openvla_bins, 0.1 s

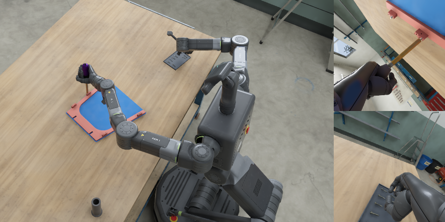R 85 -349 2258, -28 42 86, 63 -60 49, 0, tips 17 36 106, 19 58 108, 6 43 74, -10 40 66, -21 39 60. L -466 -182 1893, -100 -8 3, -8 68 -73, 0, tips 35 -62 103, 20 -36 71, 5 -34 71, -9 -30 68, -21 -28 66. Base. Camera 1631, 12 -58 -80

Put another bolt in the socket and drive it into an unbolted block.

128 128 128 128 128 128 0 128 128 128 128 128 128 128 128 128 128 128 128 128 128 128 128 128 128 128 128 128 0 128 128 128 128 128 128 128 128 128 128 128 128 128 128 128 128 128 128
